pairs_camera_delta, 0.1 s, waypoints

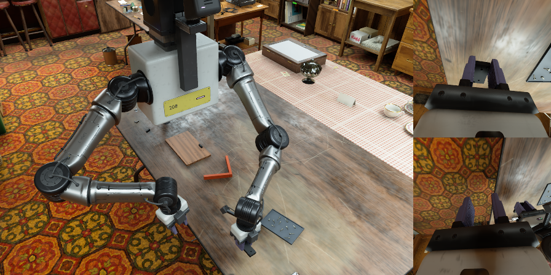R -99 297 1115, 15 74 65, 71 -54 45, 36. L 134 376 1172, -1 80 60, 83 -33 46, 28. Base. Camera 1083, -2 -79 -62

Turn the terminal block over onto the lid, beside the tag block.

R: position x=+45 y=-15 z=+0 rotation rx=+2.0 ry=-5.4 rz=-21.3 | L: position x=+12 y=-47 z=-14 rotation rx=-5.8 ry=-16.4 rz=+5.7 grip=-27 | base forward=+0 left=+0 turn_left=+0.0
